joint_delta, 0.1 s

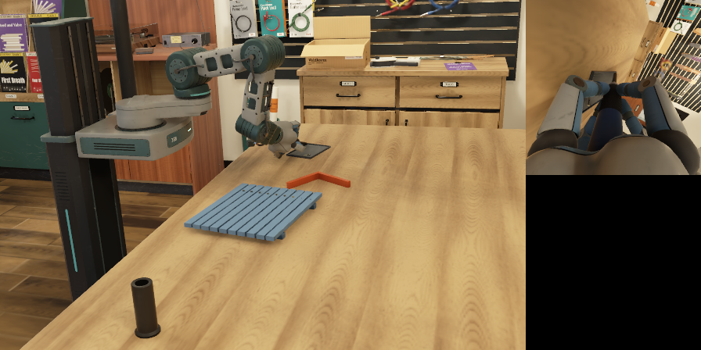R joints -20 36 72 131 -65 0 -87, 450 308 817, 9 92 -39, 49 30 82, 24, tips 0 -22 155, 20 0 155, 0 21 155, -21 0 155. Torso joints 597. Base. Camera 994 -1666 1400, -30 90 -32, 95 30 -5

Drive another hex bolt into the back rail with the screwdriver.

R499499493505503497426485t499518490i474502484m494468479r534502477 B500500500
